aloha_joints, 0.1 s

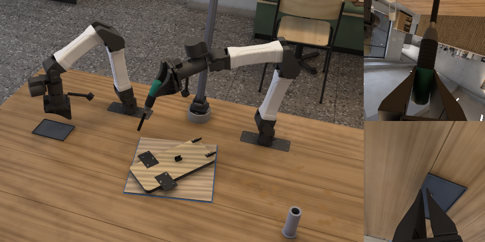R joints -45 5 114 57 95 12, 240 -488 54, -2 -11 -99, 83 55 -8, 8. L joints 66 -11 107 6 108 10, 281 -86 303, 66 -72 -21, 72 69 -10, 30. Camera 1355 363 1150, -73 -24 -64, -32 95 1
[1.156, -0.192, 1.872, 0.109, 1.892, 0.168, 0.39, -0.779, 0.090, 1.991, 0.995, 1.665, 0.202, 0.11]

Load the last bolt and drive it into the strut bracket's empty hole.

[1.156, -0.192, 1.872, 0.109, 1.892, 0.168, 0.26, -0.800, 0.090, 1.991, 0.995, 1.683, 0.515, 0.11]
